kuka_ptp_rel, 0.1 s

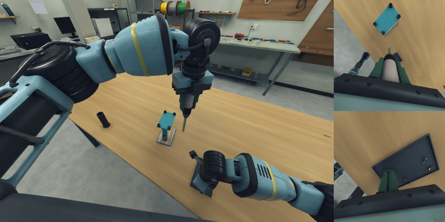R joints 66 37 -78 122 -130 95 29, 331 -128 15, 0 0 -100, 78 -63 0, 2. L joints 124 5 -83 79 -80 100 -83, 485 -33 337, 0 0 -100, 37 -93 0, 32. Torso joints 443. Base. Camera 175 9 600, 72 8 -69, 11 -99 0

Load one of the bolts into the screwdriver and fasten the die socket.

R: PTP_REL {A1 0.27, A2 -0.04, A3 0.20, A4 0.21, A5 0.37, A6 0.33, A7 0.10}
R: GRIP(0.1)
L: GRIP(22.1)
